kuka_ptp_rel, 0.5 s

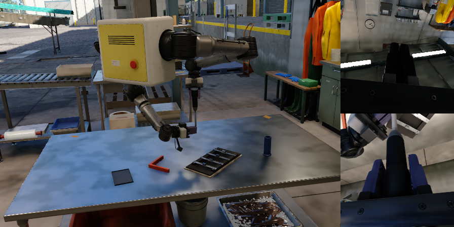R joints 83 22 -108 112 89 -82 56, 369 -59 362, -21 -15 -97, 57 -82 1, 34. L joints 38 13 -118 84 -63 -73 -59, 362 -54 169, 86 -50 -9, 50 87 0, 2. Torso joints 582. Base. Camera -1052 -995 819, 75 59 -31, 60 -80 -5

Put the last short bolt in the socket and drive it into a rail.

R: PTP_REL {A1 0.25, A2 -0.35, A3 -1.29, A4 -0.41, A5 -0.13, A6 1.22, A7 -0.12}
R: GRIP(0.4)
L: PTP_REL {A1 0.09, A2 -0.97, A3 -1.30, A4 -1.98, A5 -1.39, A6 -1.65, A7 2.25}
L: GRIP(3.2)
SET_torso({t1 1.4})
